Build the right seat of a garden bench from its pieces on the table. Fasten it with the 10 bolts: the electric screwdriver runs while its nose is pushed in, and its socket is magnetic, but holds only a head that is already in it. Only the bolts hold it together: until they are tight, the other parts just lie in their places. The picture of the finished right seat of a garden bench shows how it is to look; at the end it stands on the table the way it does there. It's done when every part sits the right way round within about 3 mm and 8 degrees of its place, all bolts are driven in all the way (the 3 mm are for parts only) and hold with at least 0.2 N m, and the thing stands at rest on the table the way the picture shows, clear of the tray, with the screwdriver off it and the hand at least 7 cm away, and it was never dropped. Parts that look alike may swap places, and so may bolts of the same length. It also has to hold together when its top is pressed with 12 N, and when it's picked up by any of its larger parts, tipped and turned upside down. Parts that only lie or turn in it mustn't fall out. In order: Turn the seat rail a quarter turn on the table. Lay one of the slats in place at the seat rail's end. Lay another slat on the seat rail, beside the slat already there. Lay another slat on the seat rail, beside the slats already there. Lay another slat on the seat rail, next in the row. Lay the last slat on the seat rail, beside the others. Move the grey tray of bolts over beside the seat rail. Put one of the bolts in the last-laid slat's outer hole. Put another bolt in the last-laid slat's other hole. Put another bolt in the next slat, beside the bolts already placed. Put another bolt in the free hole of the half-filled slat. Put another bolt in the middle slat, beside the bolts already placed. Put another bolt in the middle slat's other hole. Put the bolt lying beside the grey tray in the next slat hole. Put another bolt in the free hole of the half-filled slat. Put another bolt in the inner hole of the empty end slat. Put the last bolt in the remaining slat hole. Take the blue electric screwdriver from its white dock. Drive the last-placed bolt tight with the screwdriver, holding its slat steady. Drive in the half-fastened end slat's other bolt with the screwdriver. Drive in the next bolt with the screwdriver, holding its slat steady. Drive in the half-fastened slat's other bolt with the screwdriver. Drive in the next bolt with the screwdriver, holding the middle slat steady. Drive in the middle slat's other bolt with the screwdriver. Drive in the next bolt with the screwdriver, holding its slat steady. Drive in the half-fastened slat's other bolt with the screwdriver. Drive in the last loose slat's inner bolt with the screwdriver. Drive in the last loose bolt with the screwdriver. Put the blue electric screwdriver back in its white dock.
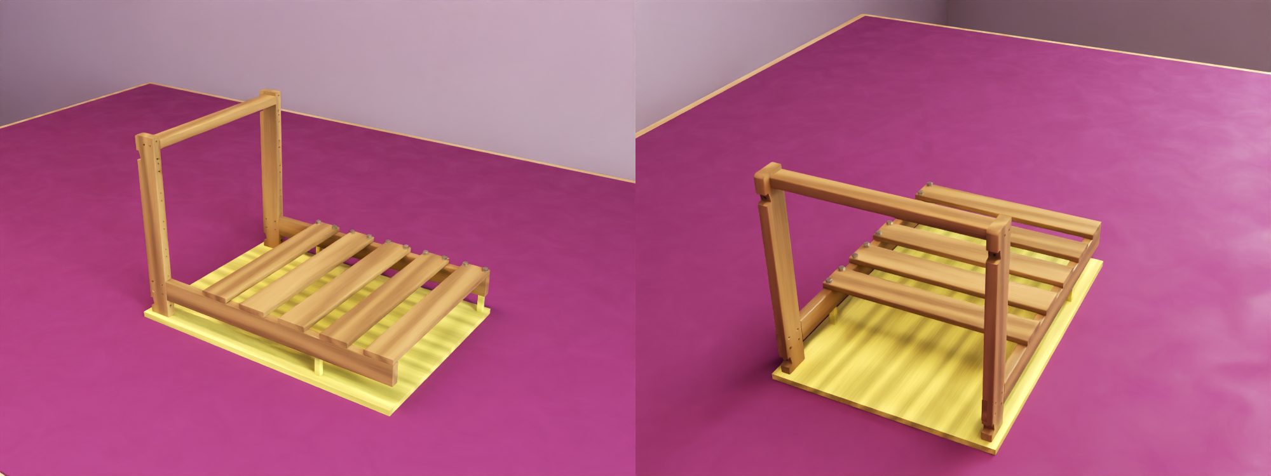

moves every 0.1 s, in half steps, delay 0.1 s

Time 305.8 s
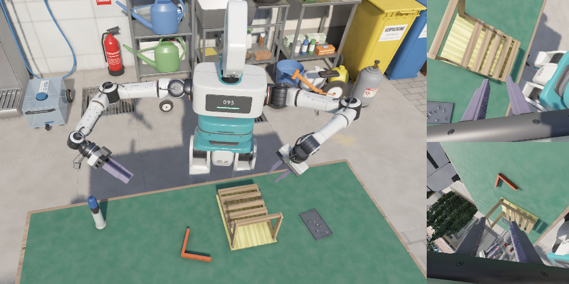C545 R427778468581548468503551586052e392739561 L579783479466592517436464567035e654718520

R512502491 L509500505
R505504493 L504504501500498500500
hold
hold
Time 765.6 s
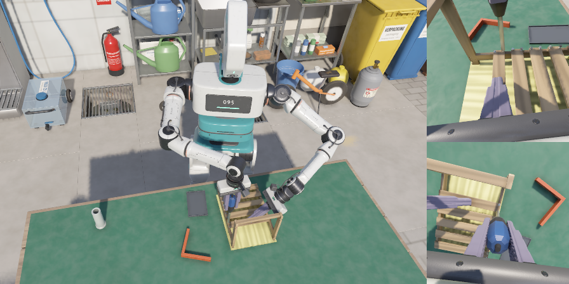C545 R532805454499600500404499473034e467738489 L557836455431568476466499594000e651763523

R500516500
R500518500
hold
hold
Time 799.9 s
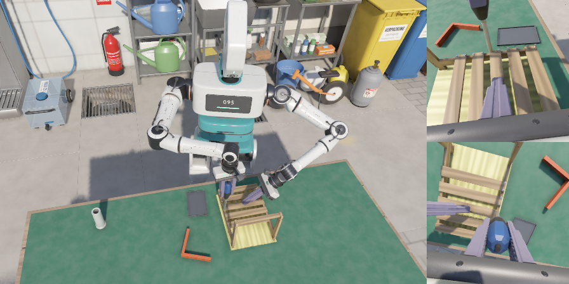C545 R528805472500600499404500472034e456739490 L552836479429568483475499597000e656761531

hold
hold
hold
hold
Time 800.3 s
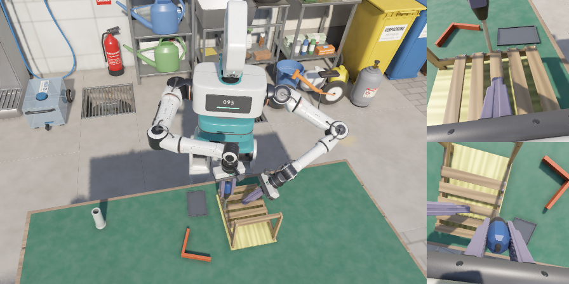C545 R528805472500600499404500472034e456739490 L552836479429568483475499597000e656761531

hold
hold
hold
hold
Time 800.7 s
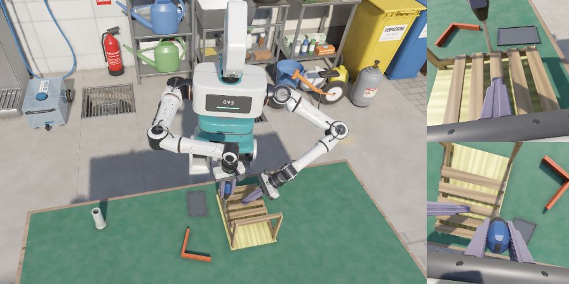C545 R528806472500600499404500472034e456739490 L552836479429568483475499597000e656761531

hold
hold
hold
hold
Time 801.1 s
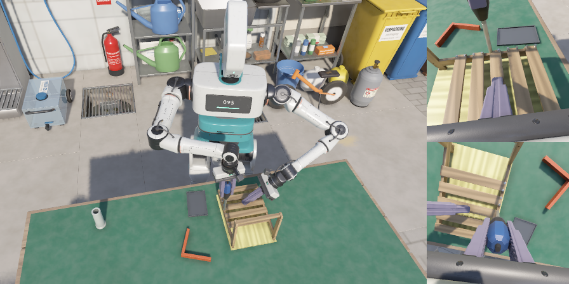C545 R528806472500600499404500471034e456739490 L552836479429568483475499597000e656761531

hold
hold
hold
hold
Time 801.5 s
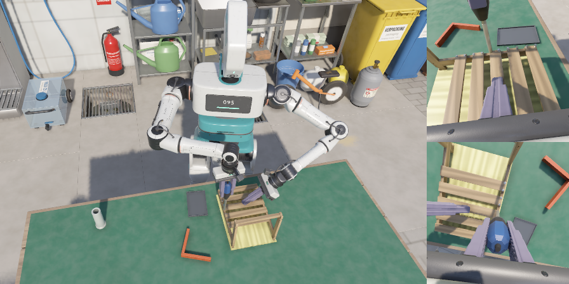C545 R528806472500600499404500472034e456739490 L552836479429568483475499597000e656761531

R498508499
R498496499
R498482499
R498474499
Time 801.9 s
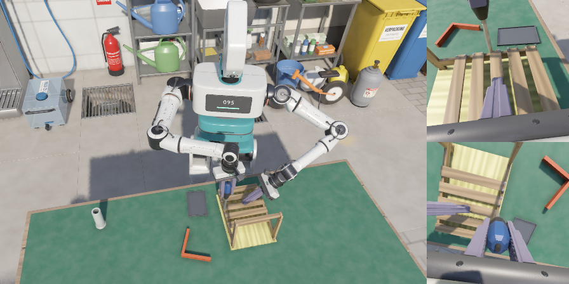C545 R528805472500600499404500472034e456739490 L552836479429568483475499597000e656761531

R499466497
R501478498
R500488500
R499492508
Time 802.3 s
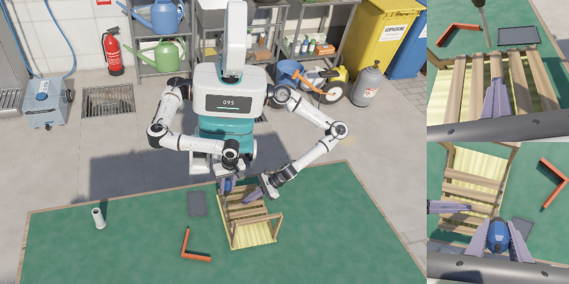C545 R528800472500600499404500472034e456736490 L552836479429568483475499597000e656761531

R498494516
R499498521
R498500518
R498502518
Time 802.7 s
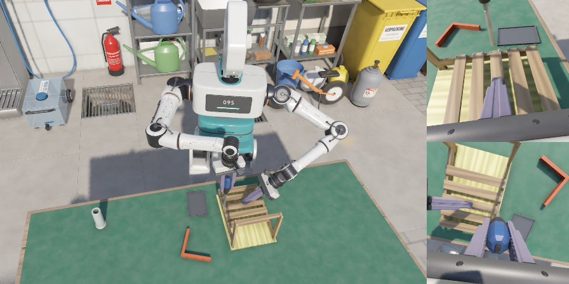C545 R528799475500600499404500472034e455736490 L552836478429568483475499597000e656761531

R496504516
hold
hold
hold
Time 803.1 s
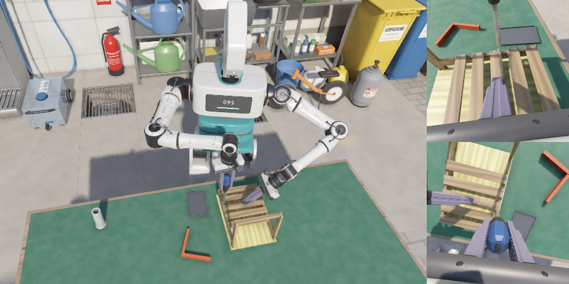C545 R527800478500600499404500472034e454736490 L552836479429568483475499597000e656761531

hold
hold
hold
hold
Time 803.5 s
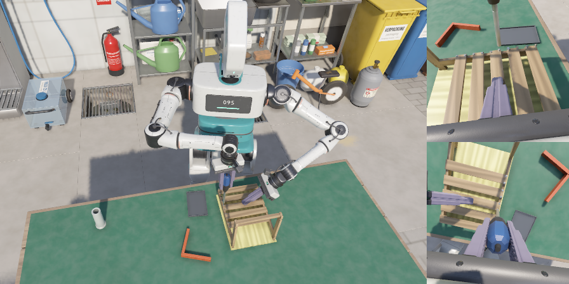C545 R527800478500600499404500472034e454736490 L552836478429568483475499597000e656761531

hold
hold
hold
hold
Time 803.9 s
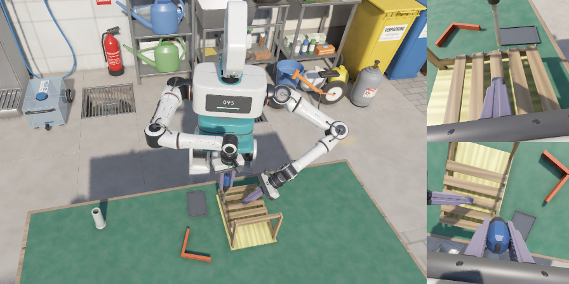C545 R527800478500600499404500472034e454736490 L552836478429568483475499597000e656761531

hold
hold
hold
hold
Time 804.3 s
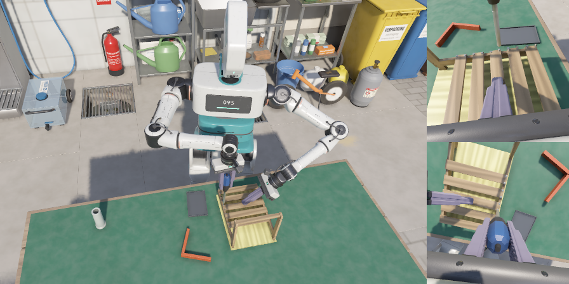C545 R527800478500600499404500472034e454736490 L552836478429568483475499597000e656761531

hold
hold
hold
hold
hold
